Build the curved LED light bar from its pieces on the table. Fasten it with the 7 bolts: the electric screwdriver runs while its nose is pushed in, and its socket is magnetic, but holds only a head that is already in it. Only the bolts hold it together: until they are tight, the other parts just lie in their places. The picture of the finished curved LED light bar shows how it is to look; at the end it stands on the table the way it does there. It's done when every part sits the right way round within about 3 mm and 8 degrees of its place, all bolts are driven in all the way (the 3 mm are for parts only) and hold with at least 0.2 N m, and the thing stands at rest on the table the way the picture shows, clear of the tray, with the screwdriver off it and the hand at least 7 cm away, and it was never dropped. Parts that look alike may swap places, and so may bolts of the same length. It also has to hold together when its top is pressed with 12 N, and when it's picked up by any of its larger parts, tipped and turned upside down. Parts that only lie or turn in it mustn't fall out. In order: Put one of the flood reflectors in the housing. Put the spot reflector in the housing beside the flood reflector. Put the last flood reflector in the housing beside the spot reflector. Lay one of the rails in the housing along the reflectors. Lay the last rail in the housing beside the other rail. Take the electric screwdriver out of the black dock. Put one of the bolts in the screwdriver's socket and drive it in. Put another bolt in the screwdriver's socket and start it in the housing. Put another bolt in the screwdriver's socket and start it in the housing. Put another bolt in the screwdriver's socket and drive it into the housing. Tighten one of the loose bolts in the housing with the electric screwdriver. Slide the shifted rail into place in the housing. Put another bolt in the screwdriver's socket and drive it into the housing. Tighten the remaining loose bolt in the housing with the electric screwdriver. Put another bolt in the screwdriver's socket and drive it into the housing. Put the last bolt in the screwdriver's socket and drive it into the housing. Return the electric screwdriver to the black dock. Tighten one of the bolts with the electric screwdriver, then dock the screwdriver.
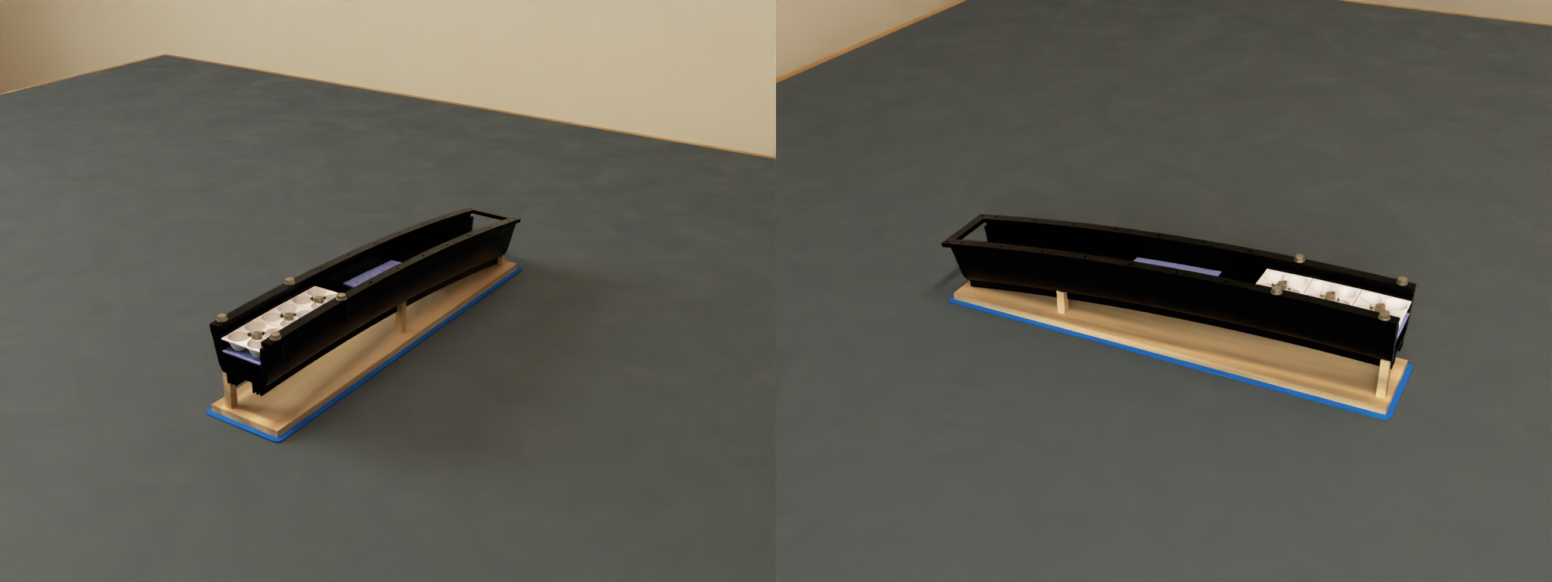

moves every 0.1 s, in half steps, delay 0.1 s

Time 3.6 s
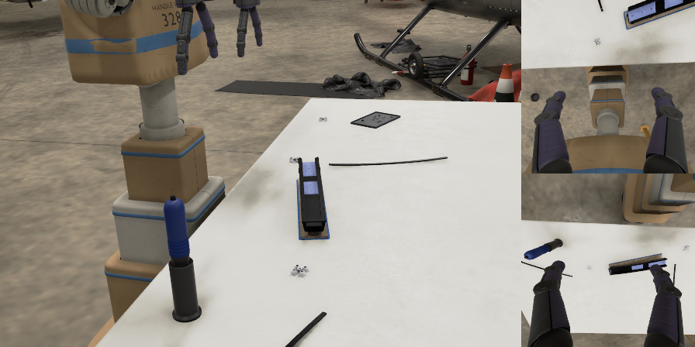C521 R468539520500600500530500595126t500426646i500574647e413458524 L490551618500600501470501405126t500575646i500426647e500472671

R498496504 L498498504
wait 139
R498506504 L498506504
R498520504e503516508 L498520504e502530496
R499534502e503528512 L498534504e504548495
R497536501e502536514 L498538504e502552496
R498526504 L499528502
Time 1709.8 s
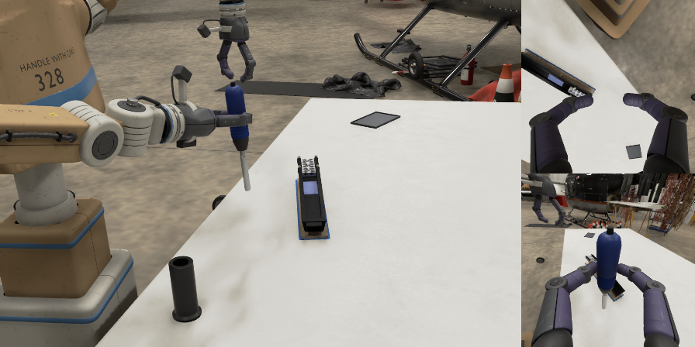C521 R484561494561518577579496439025t500478646i500519645e404532402 L481565586500600499443500582040t500528630i500472631e448482629

B494476486
B491463479
Ri500466482 B489454474
B487448470
B486448469
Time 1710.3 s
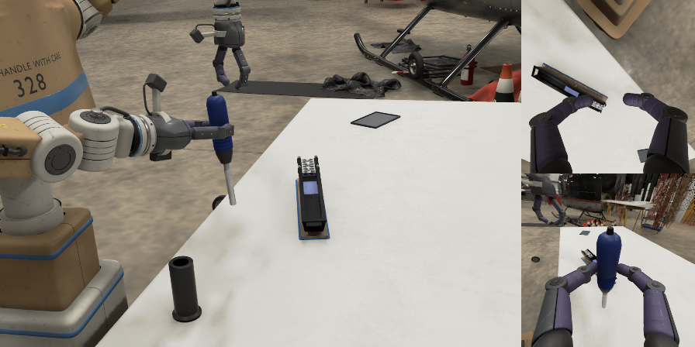C521 R476561475565519573575495434025t500478646i500519645e389532386 L478566566500600499448501586040t500528630i500472631e447482610

B487451471
B489457475
B493469482
B496483490
hold
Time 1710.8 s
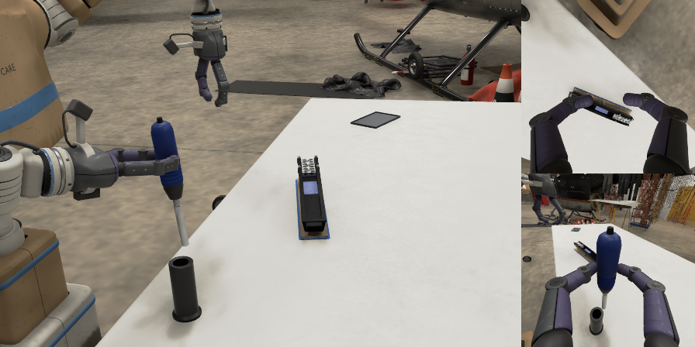C521 R460561443572518567569496428025t500478646i500519645e367532364 L470565534500600500457500590040t500528630i500472631e445482582

hold
hold
hold
hold
hold
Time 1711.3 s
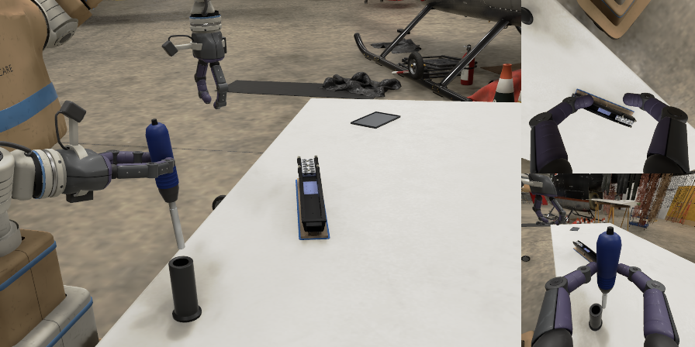C521 R459561442572519567568495427025t500478646i500519645e365532362 L470566533500600499457501590040t500528630i500472631e444482580

hold
hold
hold
hold
hold
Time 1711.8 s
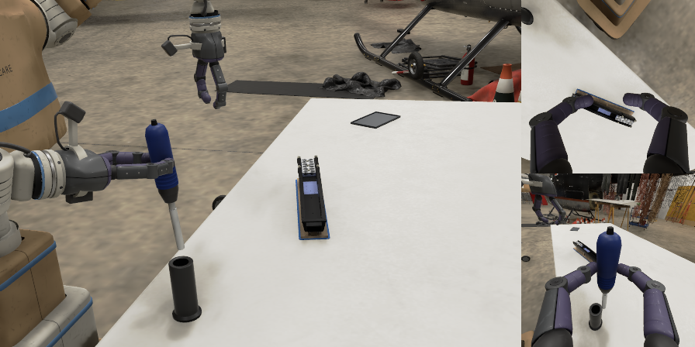C521 R459561442572519567568496427025t500478646i500519645e365532362 L470566533500600499457501590040t500528630i500472631e444482580

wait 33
R500504515498500504500
R499516530494500508500
R502520540492500512500
R502520538492500512500
R500512529494500508500
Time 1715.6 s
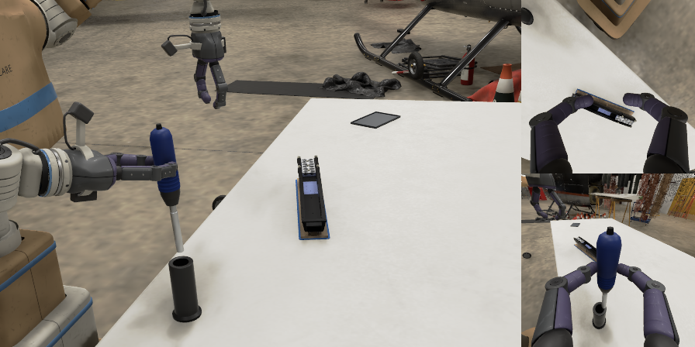C521 R459564447571524566569497427025t500478646i500519645e369533364 L470566533500600499457501590040t500528630i500472631e444482580

hold
hold
hold
hold
hold
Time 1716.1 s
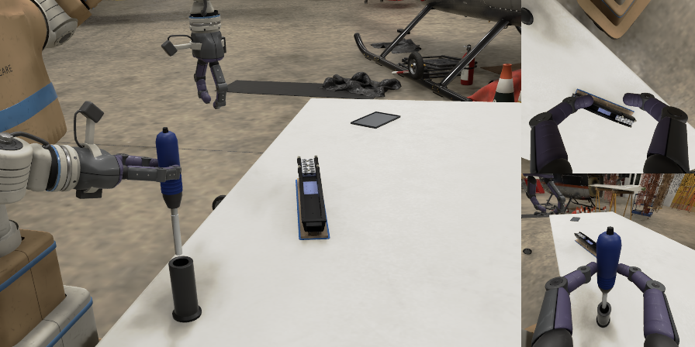C521 R460566450570529565569497427025t500478646i500519645e372533365 L470566533500600499457501590040t500528630i500472631e444482580

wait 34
R497498501
R497504501
R499512502499500502500
R499522502
R498530499
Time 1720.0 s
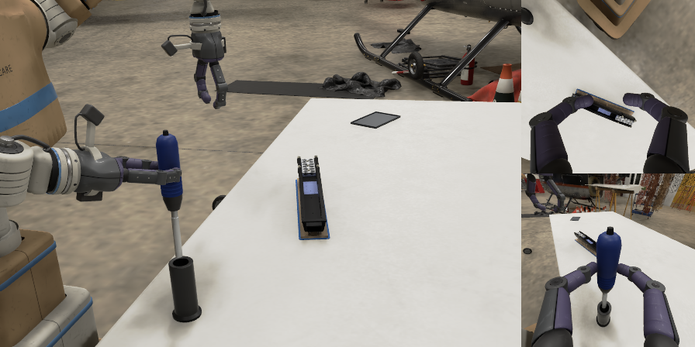C521 R460568450570529565569498427025t500478646i500519645e372533365 L470566533500600499457501590040t500528630i500472631e444482580

R496536498i500467483
R497538501
R500540500
R500538500e509518509
R497540501
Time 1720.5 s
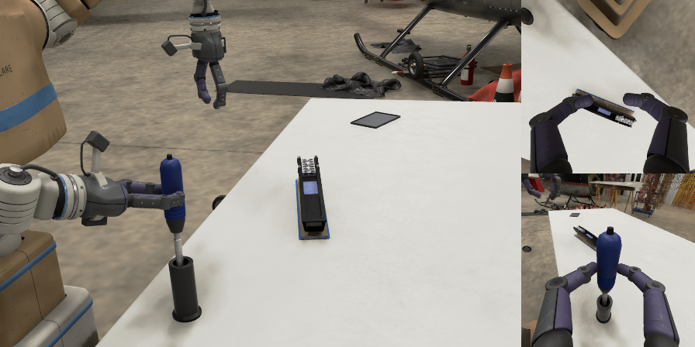C521 R460579450570529565569498427025t500478645i500519645e373540367 L470566533500600499457501590040t500528630i500472631e444482580

R497538503
R497538501
R498532499
R497522501
R497512501
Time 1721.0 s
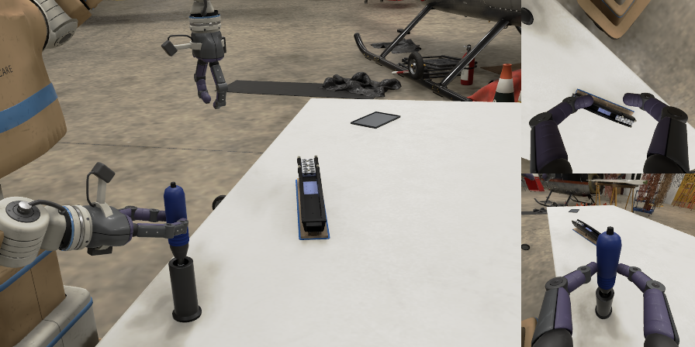C521 R460589450570529565569498427025t500478645i500519645e374545369 L470566533500600499457501590040t500528630i500472631e444482580

hold
R499498502
hold
hold
hold
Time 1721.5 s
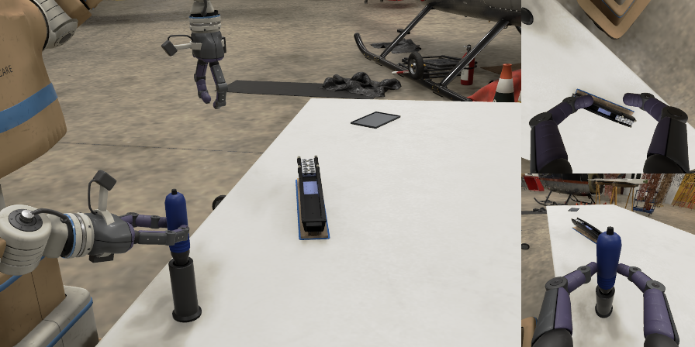C521 R460590450570529565569498427025t500478645i500519645e374546369 L470566533500600499457501590040t500528630i500472631e444482580

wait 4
R497498501
R496502500
R496504500
R496504500
R497504501
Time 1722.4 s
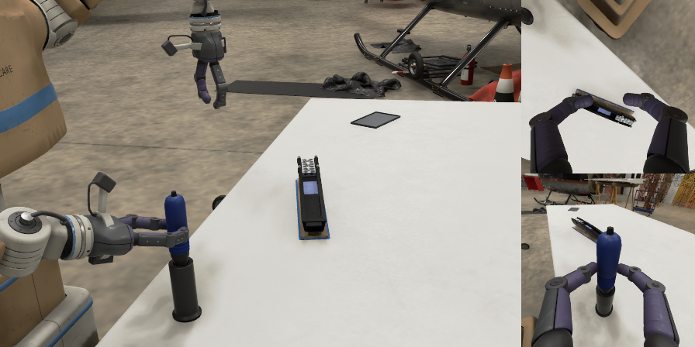C521 R460591450570529565569498427025t500478645i500519645e374546369 L470566533500600499457501590040t500528630i500472631e444482580

R497504501
R497504501
R497504501
R497496501
hold
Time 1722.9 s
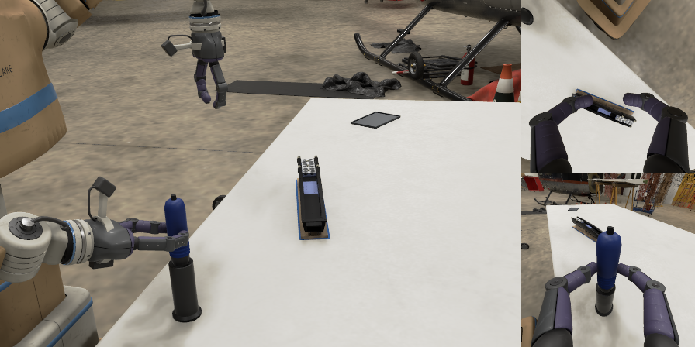C521 R460593450570529565569498427025t500478645i500519645e374547370 L470566533500600499457501590040t500528630i500472631e444482580

hold
hold
hold
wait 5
Rt500516494i500479491
Rt500503499i500496499
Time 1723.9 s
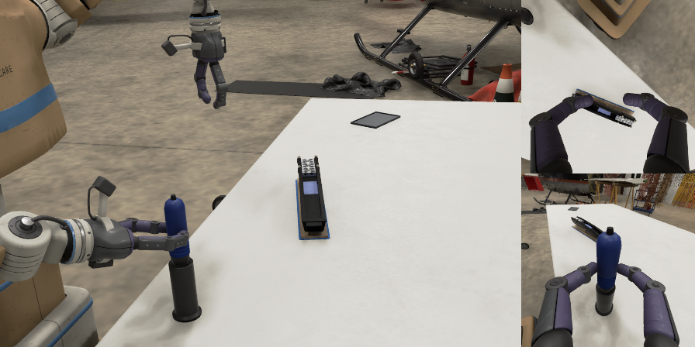C521 R460593450570529565569498427025t500478645i500519645e373547370 L470566533500600499457501590040t500528630i500472631e444482580

Rt500498500i500501500
Rt500496500i500503500
Rt500496500i500503500
hold
Rt500499500i500502500
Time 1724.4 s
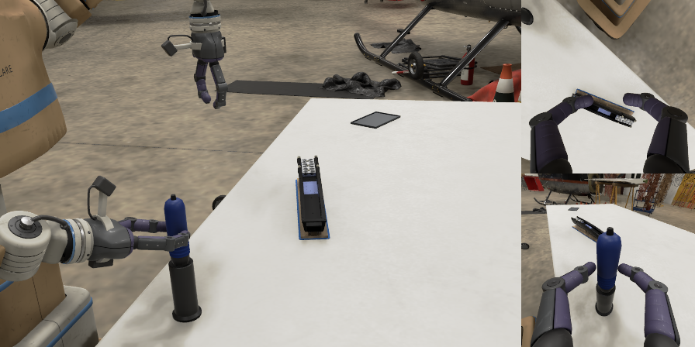C521 R460592450570529565569498427034t500473646i500523645e373547370 L470566533500600499457501590040t500528630i500472631e444482580

Ri500503500
Rt500494500i500508501
Ri500508501
hold
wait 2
Ri500501500
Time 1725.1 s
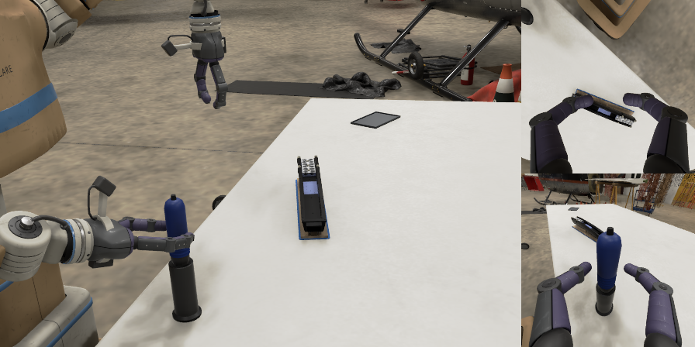C521 R460592450570529565569498427050t500467646i500533646e373547370 L470566533500600499457501590040t500528630i500472631e444482580

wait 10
R498498499i500501500
R494498495
R485498489t500498500i500502500
R472496479
R460494467t500497500i500502500
R455490460i500502500
